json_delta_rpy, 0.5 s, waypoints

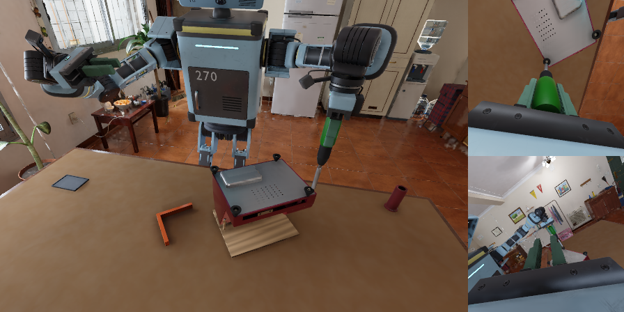R 550 -141 521, 2 99 10, 94 2 -34, 18. L 510 398 382, 1 0 -100, -99 17 -1, 37. Base. Camera 1050 252 649, -82 -15 -55, -20 98 3

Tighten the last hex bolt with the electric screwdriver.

{"right": {"position": {"x": -0.1, "y": 0.0, "z": 0.4}}, "left": {"position": {"x": -2.1, "y": -11.2, "z": -4.7}, "grip": 0.00}}
